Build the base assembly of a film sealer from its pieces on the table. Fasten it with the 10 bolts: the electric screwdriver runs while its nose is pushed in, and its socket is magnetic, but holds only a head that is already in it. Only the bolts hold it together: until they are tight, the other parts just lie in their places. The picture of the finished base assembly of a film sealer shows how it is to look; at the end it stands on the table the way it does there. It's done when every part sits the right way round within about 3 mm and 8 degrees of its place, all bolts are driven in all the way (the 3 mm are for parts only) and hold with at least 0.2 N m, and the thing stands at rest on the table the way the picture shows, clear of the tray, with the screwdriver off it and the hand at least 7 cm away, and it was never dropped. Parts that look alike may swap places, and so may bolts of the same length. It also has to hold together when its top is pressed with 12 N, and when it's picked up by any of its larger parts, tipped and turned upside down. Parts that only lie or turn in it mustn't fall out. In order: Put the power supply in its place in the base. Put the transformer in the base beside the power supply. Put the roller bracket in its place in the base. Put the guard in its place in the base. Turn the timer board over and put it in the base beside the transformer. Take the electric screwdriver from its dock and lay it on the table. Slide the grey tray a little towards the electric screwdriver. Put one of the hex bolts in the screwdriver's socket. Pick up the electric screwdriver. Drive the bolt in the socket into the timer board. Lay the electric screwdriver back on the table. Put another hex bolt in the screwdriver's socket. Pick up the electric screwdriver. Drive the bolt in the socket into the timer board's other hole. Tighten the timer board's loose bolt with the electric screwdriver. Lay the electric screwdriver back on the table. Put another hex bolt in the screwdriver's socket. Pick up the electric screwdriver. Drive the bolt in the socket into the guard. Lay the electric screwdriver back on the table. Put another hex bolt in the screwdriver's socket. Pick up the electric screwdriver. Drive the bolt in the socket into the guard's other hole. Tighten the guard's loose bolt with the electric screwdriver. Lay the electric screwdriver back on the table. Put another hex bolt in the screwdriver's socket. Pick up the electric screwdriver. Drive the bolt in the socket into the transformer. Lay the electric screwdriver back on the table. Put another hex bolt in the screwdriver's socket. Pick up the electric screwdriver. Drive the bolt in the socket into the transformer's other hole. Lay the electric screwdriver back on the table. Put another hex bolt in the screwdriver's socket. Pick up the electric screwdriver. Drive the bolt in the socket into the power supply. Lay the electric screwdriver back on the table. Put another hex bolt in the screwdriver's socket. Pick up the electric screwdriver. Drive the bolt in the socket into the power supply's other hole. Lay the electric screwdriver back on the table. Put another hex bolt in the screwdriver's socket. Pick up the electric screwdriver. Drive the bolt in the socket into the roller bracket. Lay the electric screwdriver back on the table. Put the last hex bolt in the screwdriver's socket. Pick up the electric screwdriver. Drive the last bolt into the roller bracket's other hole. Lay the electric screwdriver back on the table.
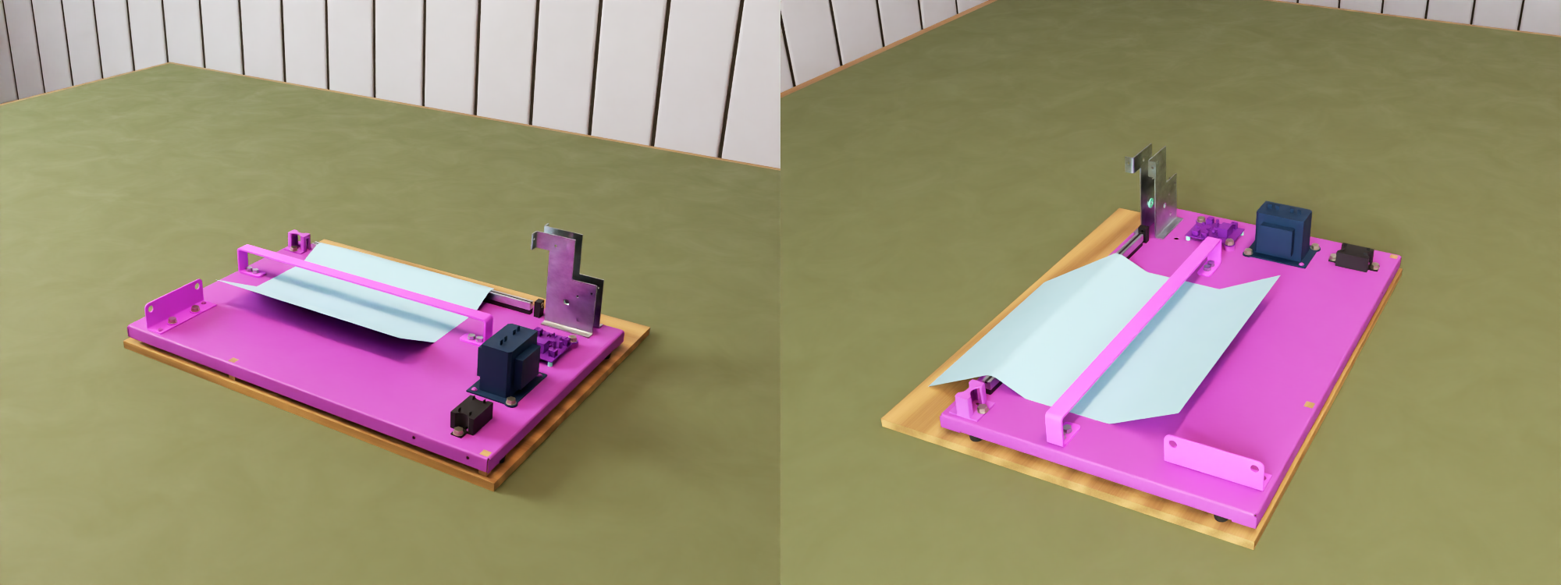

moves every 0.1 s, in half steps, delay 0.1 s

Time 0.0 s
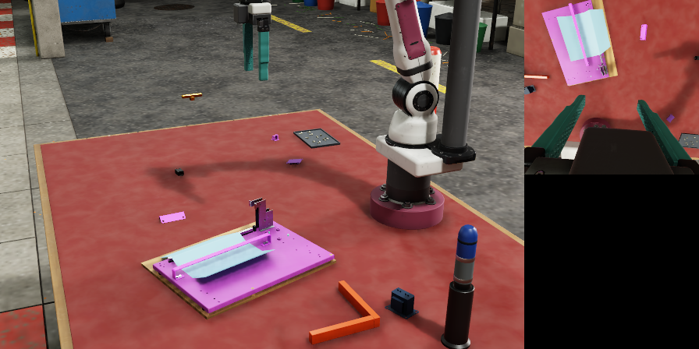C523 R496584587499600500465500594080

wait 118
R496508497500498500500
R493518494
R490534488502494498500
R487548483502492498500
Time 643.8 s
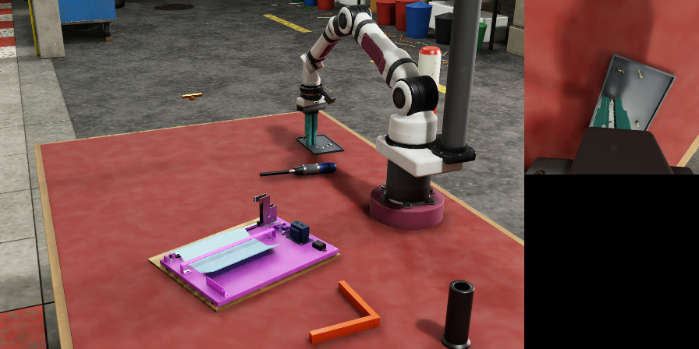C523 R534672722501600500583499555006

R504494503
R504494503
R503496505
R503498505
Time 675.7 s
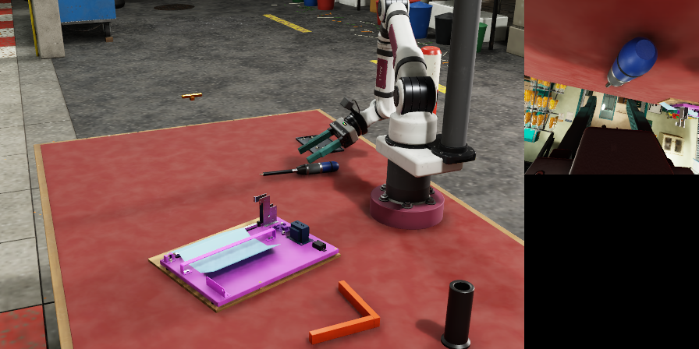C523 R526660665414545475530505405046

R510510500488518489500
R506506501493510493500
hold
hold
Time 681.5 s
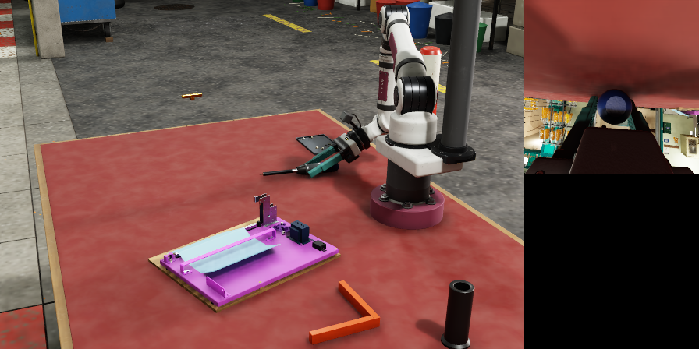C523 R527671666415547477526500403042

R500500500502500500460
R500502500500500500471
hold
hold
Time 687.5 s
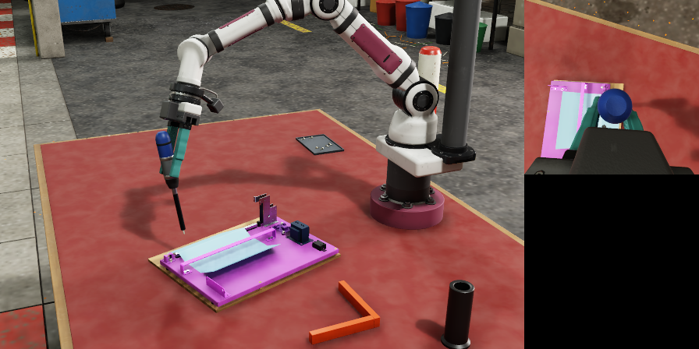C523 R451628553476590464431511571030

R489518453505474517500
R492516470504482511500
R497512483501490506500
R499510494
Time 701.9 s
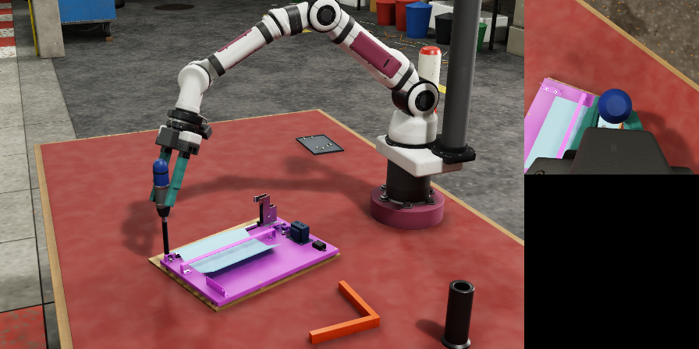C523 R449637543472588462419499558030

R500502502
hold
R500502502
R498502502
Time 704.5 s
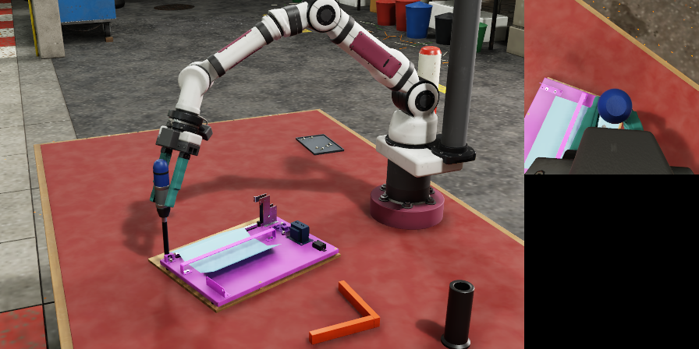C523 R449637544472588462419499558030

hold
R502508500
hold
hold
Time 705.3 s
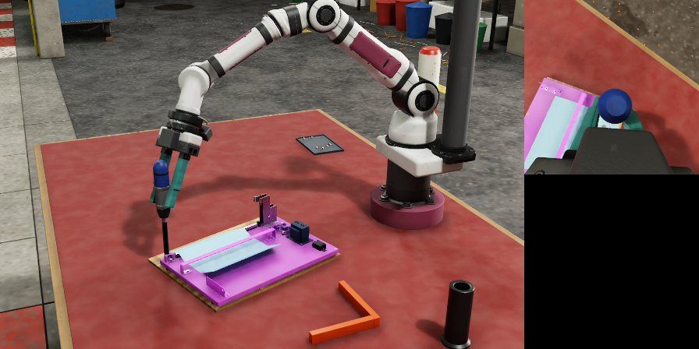C523 R449637544472588462419499558030

R500508500
hold
hold
hold
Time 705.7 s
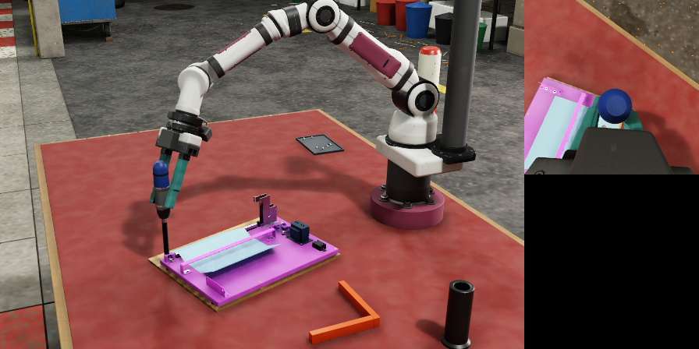C523 R449638544472588462419499558030

hold
hold
hold
R502508500
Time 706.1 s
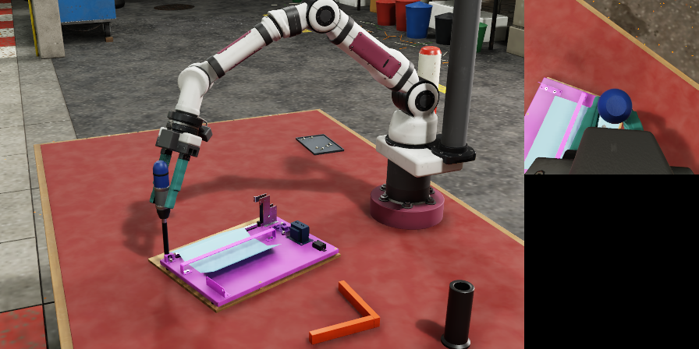C523 R449638544472588462419499558030

hold
hold
hold
hold
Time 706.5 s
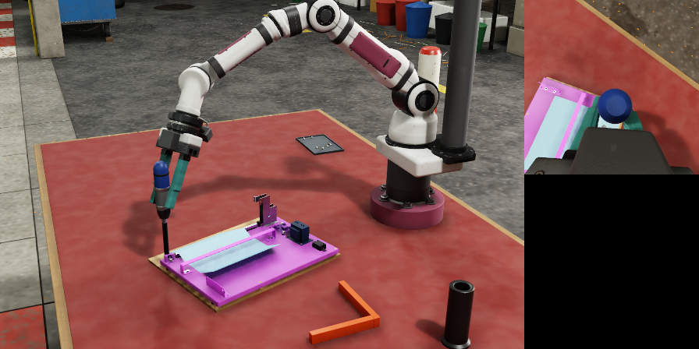C523 R449638544472588462419499558030

hold
hold
hold
hold
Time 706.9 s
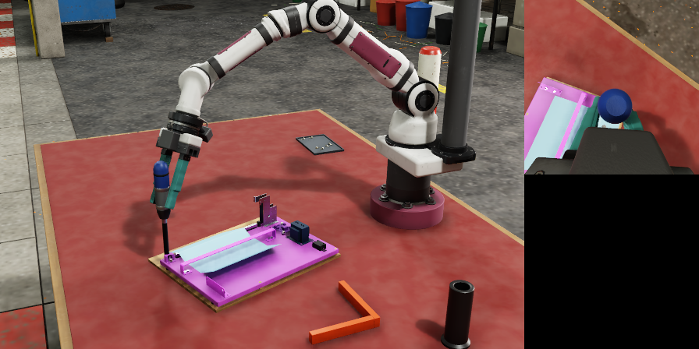C523 R449638544472588462419499558030

hold
R500508500
hold
hold
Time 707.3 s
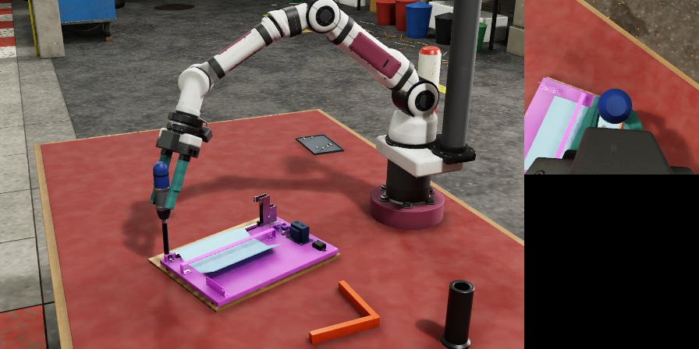C523 R449638544472588462419499558030

hold
hold
hold
hold
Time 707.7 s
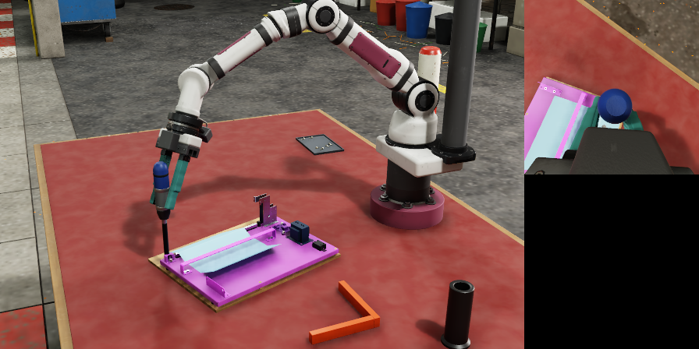C523 R449638544472588462419499558030

hold
hold
hold
hold
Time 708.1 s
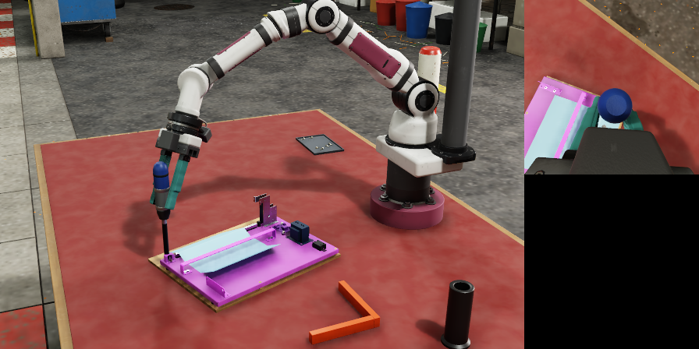C523 R449638544472588462418499558030

hold
hold
hold
hold
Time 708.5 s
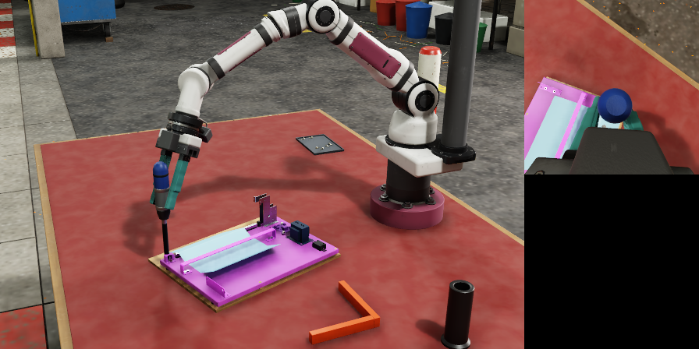C523 R449638544472588462419499558030

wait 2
R502504500
R502500502
R500498502
R498498500
hold
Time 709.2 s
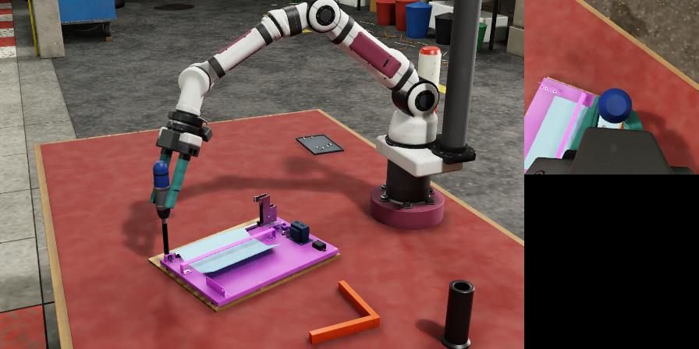C523 R449638544472588461418500558030

hold
R500500502
hold
hold
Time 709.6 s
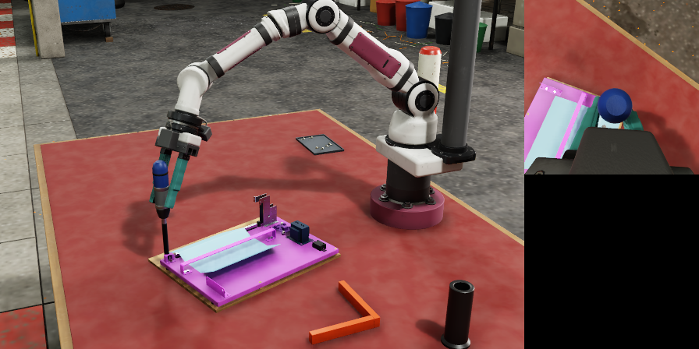C523 R449638544472588462419500558030

hold
hold
hold
hold
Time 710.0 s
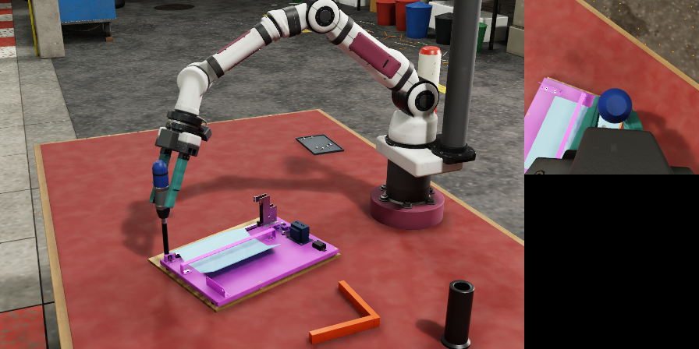C523 R449638544472588462419500558030

hold
hold
hold
hold
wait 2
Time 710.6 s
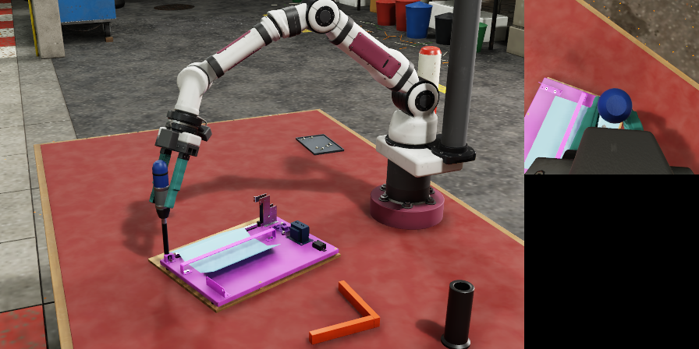C523 R449638544473588462419500558030

hold
R500500500502498500500
R502500500502494500500
R502502502502492500500
R502502502500494500500
hold
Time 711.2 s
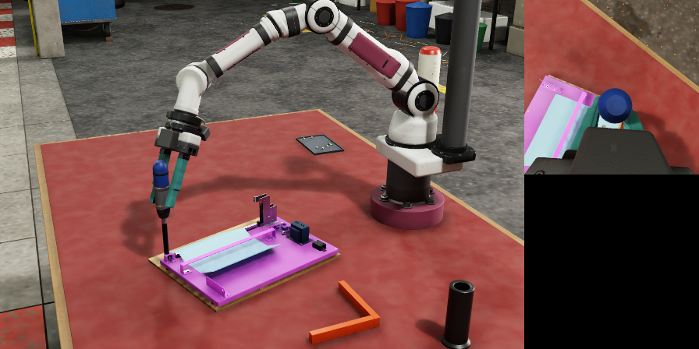C523 R449638544474588460416500554030

hold
R500498500
R500494498502498498500
R500492498
R500490498
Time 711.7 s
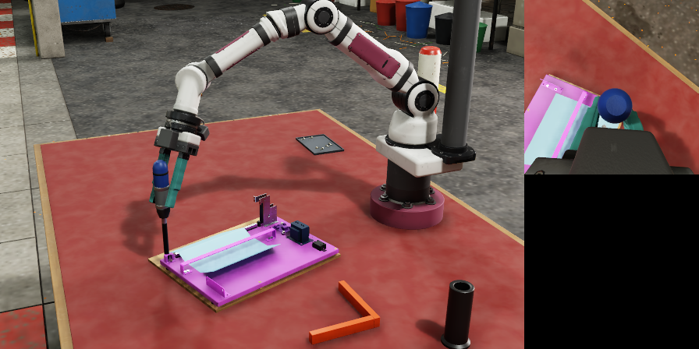C523 R449637544475588461416499553030

R500492500
hold
hold
hold
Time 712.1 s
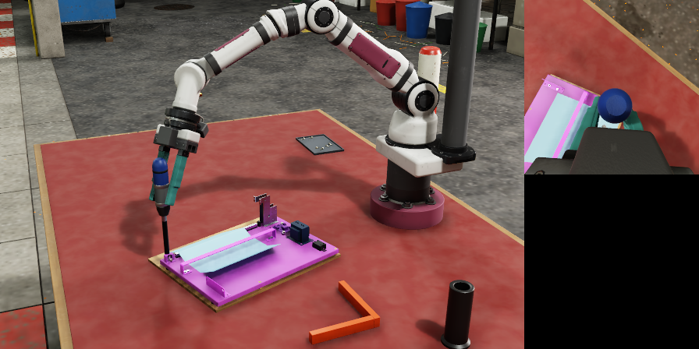C523 R449636543475588461415500553030

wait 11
R500498500
R500496500
R500488500
R500480502
R498472502500504500500
R500468502500508500500
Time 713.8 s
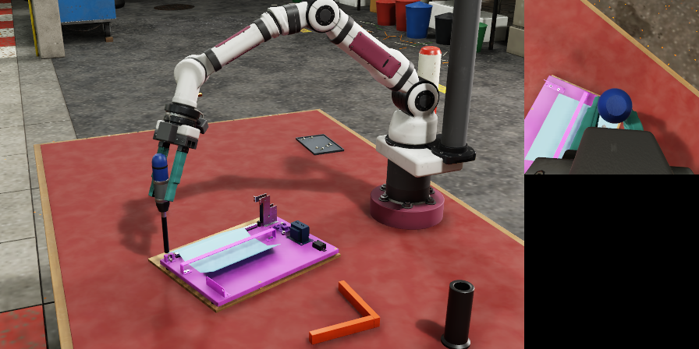C523 R449632544474588461417500555030

R502466500500514500500
R502468500500522500500
R502474498500530500500
R507482495500536500500
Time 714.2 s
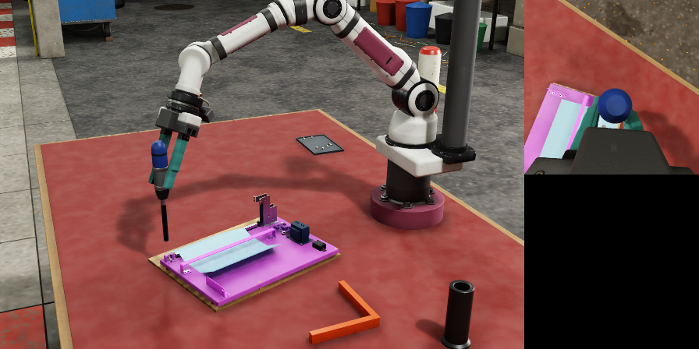C523 R449626544468588465426500567030

R507492493500540500500
R506502491500538500500
R504510491500534500500
R504516491500528500500
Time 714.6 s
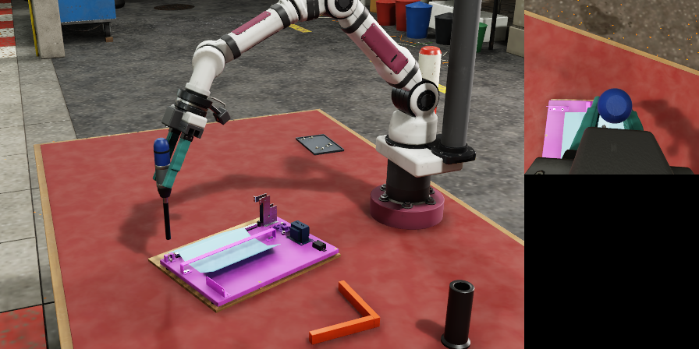C523 R451626542460588475446500584030

R504522493500520500500
R503522495500512500500
R502518498500506500500
R504512501
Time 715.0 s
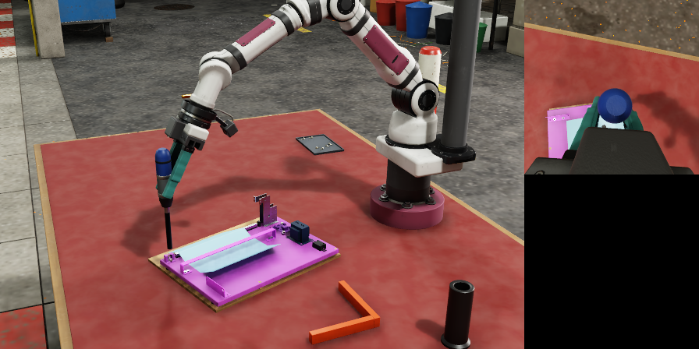C523 R451631541458588480456500590030

R502506502
R500502500
R500500500
hold
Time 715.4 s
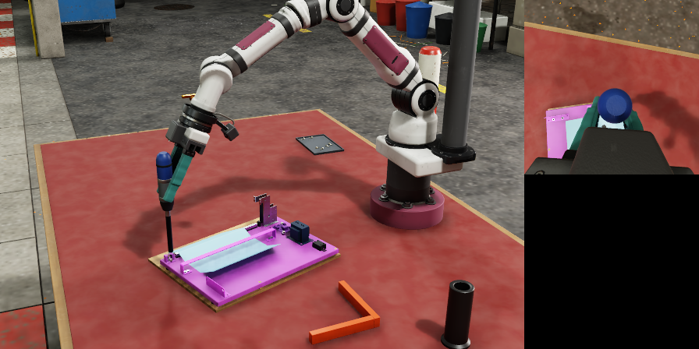C523 R451632541458588480456500590030

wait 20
R500500498
R500504498
R500508498
R502510498
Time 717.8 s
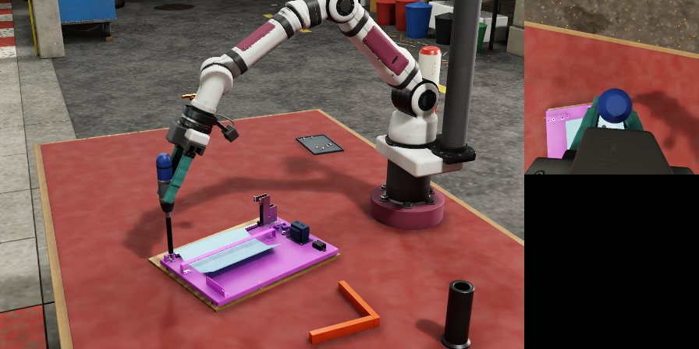C523 R452633541458588480456500590030

R500508498
R500506498
R500502500
R500500502
